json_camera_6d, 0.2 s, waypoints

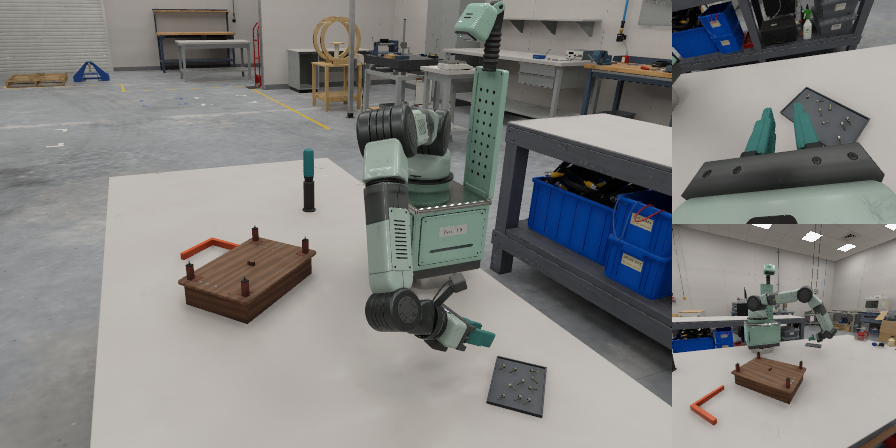R 277 211 1014, 81 29 52, 43 32 -84, 28. Camera 659, 1 -93 -37
{"arm": {"position": [0.277, 0.211, 1.014], "rotation": [0.408, -0.902, -0.139, 0.427, 0.323, -0.845], "gripper": 0.028}}

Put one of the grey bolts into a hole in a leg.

{"arm": {"position": [0.310, 0.231, 0.997], "rotation": [0.454, -0.864, -0.218, 0.246, 0.357, -0.901], "gripper": 0.028}}
